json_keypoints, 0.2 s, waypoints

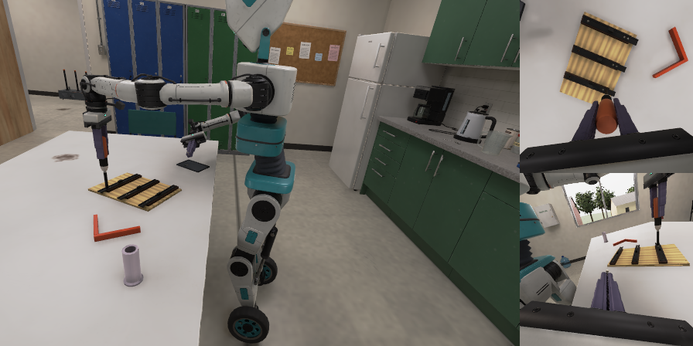R 405 -84 92, -23 94 -25, 92 12 -38, 2. L 616 250 171, 1 0 -100, -31 95 0, 35. Base. Camera -106 1123 578, 11 -91 -40, -98 -16 11
{"right": {"points": [432.3, -197.4, 122.6, 395.4, -85.7, 96.4, 415.3, -83.2, 88.2]}, "left": {"points": [615.1, 249.4, 291.4, 607.3, 276.0, 171.5, 624.2, 223.7, 171.4]}, "base": [0.0, 0.0, 0.000]}

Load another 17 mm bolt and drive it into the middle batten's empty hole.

{"right": {"points": [424.5, -196.8, 112.9, 397.8, -81.0, 93.7, 417.6, -78.6, 91.0]}, "left": {"points": [615.7, 249.8, 283.4, 609.2, 272.4, 163.6, 623.1, 229.3, 163.3]}}
